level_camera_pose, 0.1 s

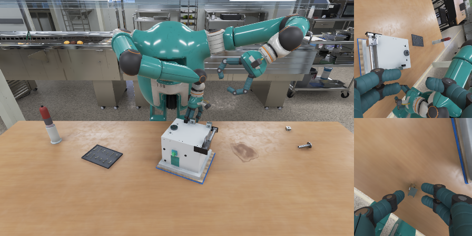R 88 546 827, -4 100 -2, -69 -4 -72, 26, tips 0 -22 145, 12 21 147, -12 21 147. L 161 265 634, -77 64 2, -57 -70 43, 35, tips 0 27 130, 12 -25 131, -12 -25 130. Base. Camera 607, 0 54 84, 100 0 0
R522637457496600498431496428026t500500500i500500500m500500500 L540566409423564502443430543035t500500500i500500500m500500500 B500500500

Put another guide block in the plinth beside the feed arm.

R522637457496600498431496428027t500499500i500501500 Li500499500
